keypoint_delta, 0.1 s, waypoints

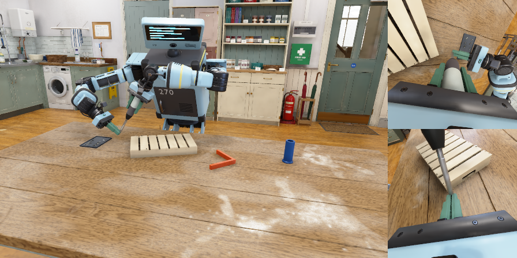R -381 426 1249, 77 61 -18, -23 0 -97, 1. L -294 297 1227, -50 86 12, -84 -51 20, 35. Base. Camera 491, 1 31 95, 100 -2 0

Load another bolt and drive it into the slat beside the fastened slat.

R500500500498501496500501505 L501499500508504499491494502 B500500500
